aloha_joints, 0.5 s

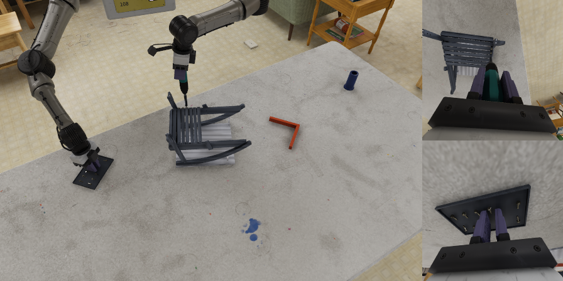R joints 56 36 -74 61 73 -66 -30, 617 -311 19, 9 11 -99, -80 60 -1, 13. L joints 92 31 -90 101 -83 83 -36, 511 83 310, -5 -15 -99, -97 25 1, 30. Torso joints 370. Base. Camera 1458 -31 1064, -62 14 -77, 25 97 -2
[1.601, 0.546, -1.577, 1.758, -1.450, 1.446, -0.621, 0.32, 0.982, 0.634, -1.296, 1.071, 1.275, -1.144, -0.524, 0.14, 0.370, 0.000, 0.000, 0.000]

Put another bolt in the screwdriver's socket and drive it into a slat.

[1.600, 0.547, -1.578, 1.759, -1.452, 1.446, -0.621, 0.00, 0.979, 0.630, -1.296, 1.063, 1.274, -1.140, -0.528, 0.11, 0.370, 0.000, 0.000, 0.000]
